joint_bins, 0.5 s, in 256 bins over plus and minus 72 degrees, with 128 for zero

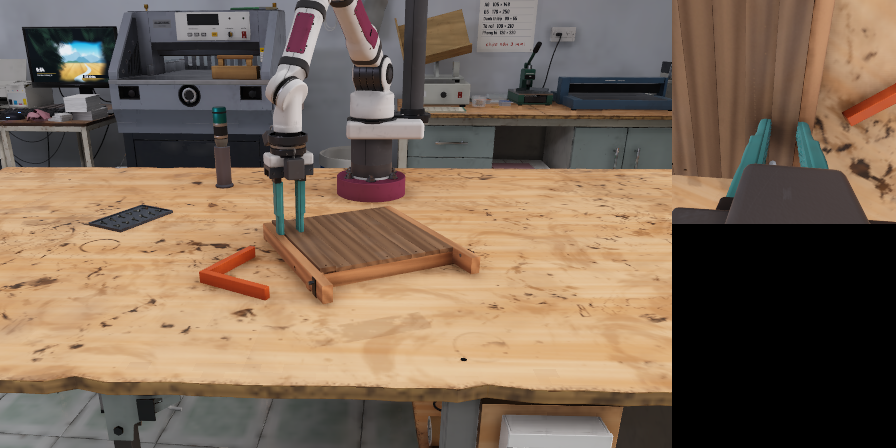R joints 22 42 102 -12 42 -58, 384 -157 44, 0 -1 -100, 43 -90 1, 26. Camera 1349 -32 384, -94 -4 -33, -4 100 -1

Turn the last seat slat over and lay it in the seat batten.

128 128 127 128 129 128 131
